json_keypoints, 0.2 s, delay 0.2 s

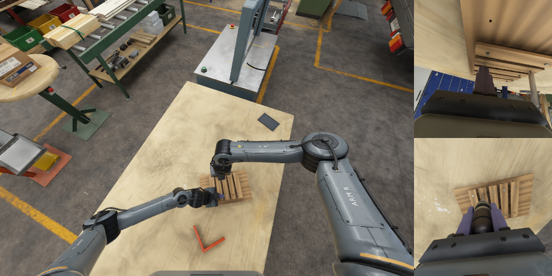R 375 -65 162, 0 -1 -100, 12 -99 1, 35. L 269 -82 57, 8 -64 -76, 99 13 0, 0. Base. Head 0 64. Camera 222 0 929, 44 0 -90, 0 -100 0
{"right": {"points": [375.0, -63.3, 282.0, 372.0, -37.3, 161.6, 378.8, -92.4, 162.3]}, "left": {"points": [258.4, -4.8, 148.5, 278.5, -80.5, 57.1, 258.7, -83.1, 57.0]}, "base": [0.0, 0.0, 0.000], "head": [0.002, 1.118]}

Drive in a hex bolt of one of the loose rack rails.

{"right": {"points": [373.7, -63.6, 276.0, 373.1, -55.0, 155.9, 375.6, -74.9, 156.1]}, "left": {"points": [257.1, -4.4, 143.4, 276.9, -79.3, 51.2, 257.1, -81.8, 51.2]}, "head": [0.004, 1.118]}
